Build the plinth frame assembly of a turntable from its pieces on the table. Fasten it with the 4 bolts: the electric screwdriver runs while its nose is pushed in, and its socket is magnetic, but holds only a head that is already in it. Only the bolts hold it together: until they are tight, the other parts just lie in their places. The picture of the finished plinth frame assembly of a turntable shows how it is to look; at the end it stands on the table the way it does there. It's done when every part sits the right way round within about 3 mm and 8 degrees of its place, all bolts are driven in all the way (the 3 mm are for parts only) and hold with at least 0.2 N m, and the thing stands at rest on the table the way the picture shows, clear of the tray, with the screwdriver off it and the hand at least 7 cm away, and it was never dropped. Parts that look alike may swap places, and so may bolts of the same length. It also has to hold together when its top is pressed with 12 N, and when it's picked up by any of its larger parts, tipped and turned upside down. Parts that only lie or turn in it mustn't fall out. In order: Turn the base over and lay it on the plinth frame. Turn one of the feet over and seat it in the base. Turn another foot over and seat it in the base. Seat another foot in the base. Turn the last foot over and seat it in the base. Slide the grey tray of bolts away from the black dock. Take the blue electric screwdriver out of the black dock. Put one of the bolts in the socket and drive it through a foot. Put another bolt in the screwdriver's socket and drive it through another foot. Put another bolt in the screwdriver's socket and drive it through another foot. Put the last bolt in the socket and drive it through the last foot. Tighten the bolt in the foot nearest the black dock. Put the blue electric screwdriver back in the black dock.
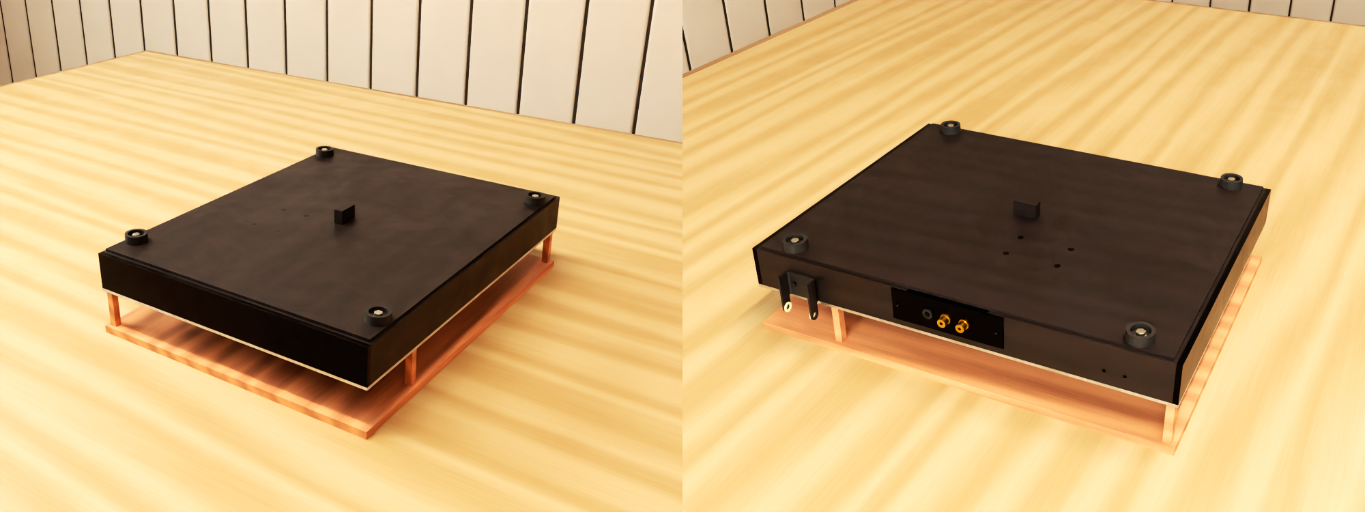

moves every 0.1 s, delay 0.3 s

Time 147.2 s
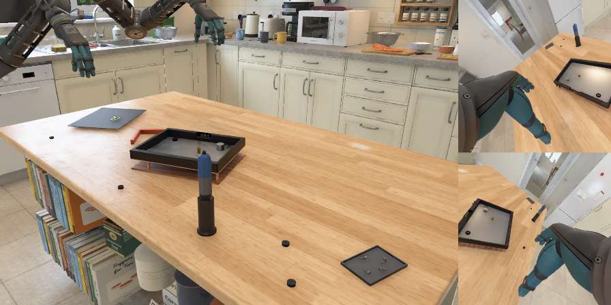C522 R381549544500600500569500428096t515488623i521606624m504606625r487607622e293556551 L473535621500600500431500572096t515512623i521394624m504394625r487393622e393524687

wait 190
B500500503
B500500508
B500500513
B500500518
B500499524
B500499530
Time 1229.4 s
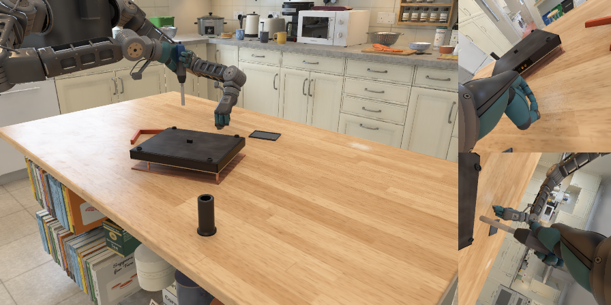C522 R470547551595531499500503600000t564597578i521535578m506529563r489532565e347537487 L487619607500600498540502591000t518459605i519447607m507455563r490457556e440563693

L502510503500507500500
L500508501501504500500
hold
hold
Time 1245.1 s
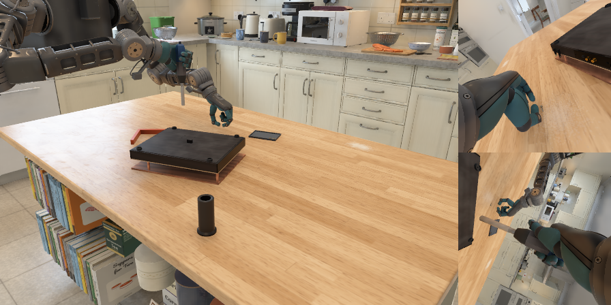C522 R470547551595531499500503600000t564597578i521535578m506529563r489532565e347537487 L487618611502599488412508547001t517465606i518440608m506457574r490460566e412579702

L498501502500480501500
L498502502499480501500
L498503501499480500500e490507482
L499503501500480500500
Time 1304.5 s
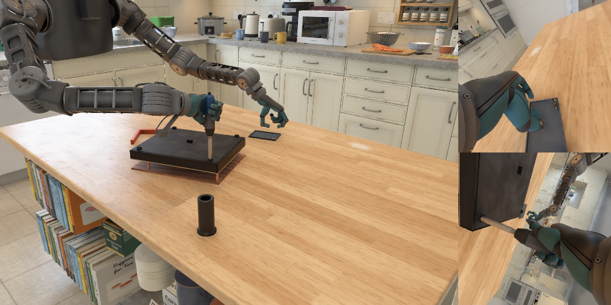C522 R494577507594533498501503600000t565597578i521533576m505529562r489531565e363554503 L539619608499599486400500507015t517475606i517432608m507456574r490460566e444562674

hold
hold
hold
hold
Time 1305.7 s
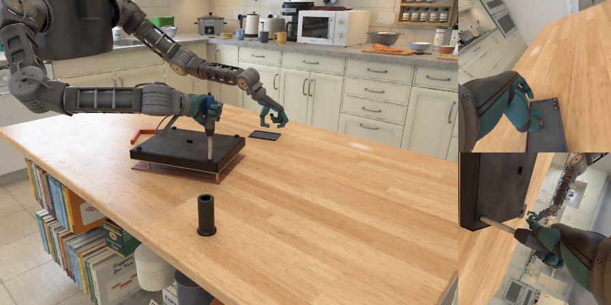C522 R494578507594533498501503600000t565597578i521533576m505529562r489531565e363554503 L539619608499599486400500507015t517475606i517432608m507456574r490460566e444562674

R499501500
R499500500
R499499500
hold
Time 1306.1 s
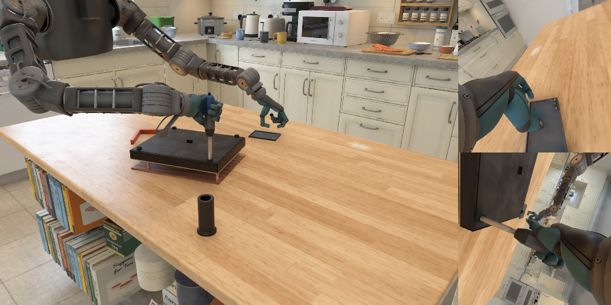C522 R494578507594533498501503600000t565597578i521533576m505529562r489531565e363555503 L539619608499599486400500507015t517475606i517432608m507456574r490460566e444562674

R500499501
R500499502
R499499502
R498499501
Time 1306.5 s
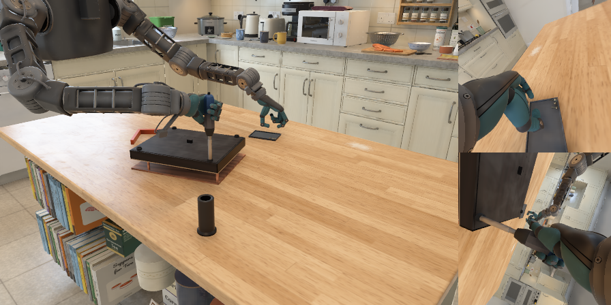C522 R494577507595532498501504600000t565597578i521533576m505529562r489531564e363555502 L539619608499599486400500507015t517475606i517432608m507456574r490460566e444562674

R498499499
R500499497
R502500497
R504500498
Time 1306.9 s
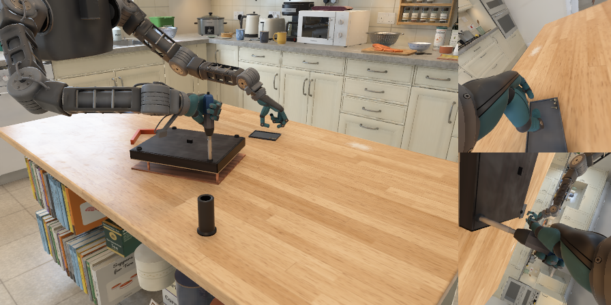C522 R493577508595532498501504600000t565596578i521533576m505529562r489531564e362555502 L539619608499599486400500507015t517475606i517432608m507456574r490460566e444562674

R504499501
R503499503
R500499504i500500495
R497499504
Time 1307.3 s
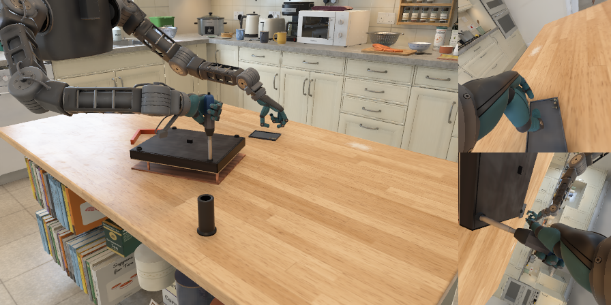C522 R494577507595532498501503600000t565597578i521533576m505529562r489531565e363555503 L539619608499599486400500507015t517475606i517432608m507456574r490460566e444562674

R496499501
R497500498
R499500496
R502500496
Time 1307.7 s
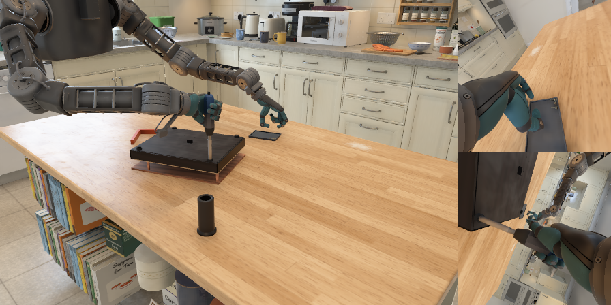C522 R494577508595532498501504600000t565596578i521533576m505529562r489531564e362555502 L539619608499599486400500507015t517475606i517432608m507456574r490460566e444562674

R503500498
R503500500
R501500501
R500500501
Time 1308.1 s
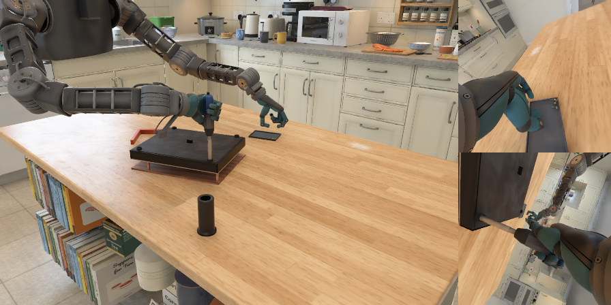C522 R494577507595532498501503600000t565597578i521533576m505529562r489531564e362555502 L539619609499599486400500507015t517475606i517432608m507456574r490460566e444562674

R499501501
R500503500
R500504500
R501504500
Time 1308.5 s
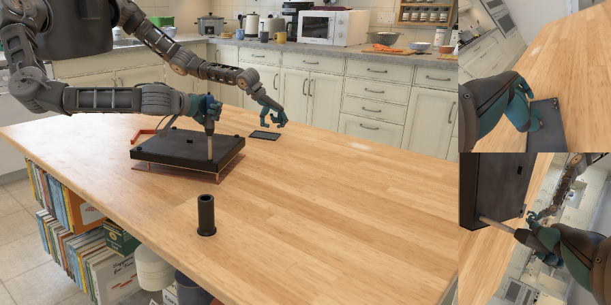C522 R494577507595532498501503600000t565597578i521533576m505529562r489531564e363555502 L539619608499599486400500507015t517475606i517432608m507456574r490460566e444562674

R501504501
hold
R500504500
hold
